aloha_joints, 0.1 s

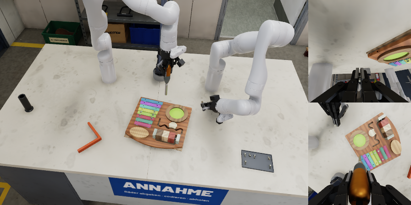R joints 25 28 -57 87 24 77 -34, 266 52 287, 0 1 -100, 76 -65 0, 34. L joints -23 47 -17 112 -12 65 -15, 295 267 87, -57 -47 -67, 56 -83 10, 4. Camera 1191 88 1103, -65 -7 -75, -11 99 0
[-0.404, 0.816, -0.301, 1.946, -0.216, 1.141, -0.270, 0.04, 0.430, 0.490, -0.998, 1.520, 0.416, 1.352, -0.598, 0.40]

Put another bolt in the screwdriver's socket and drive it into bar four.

[-0.410, 0.874, -0.317, 2.044, -0.306, 1.098, -0.285, 0.00, 0.575, 0.514, -0.974, 1.458, 0.425, 1.383, -0.697, 0.00]
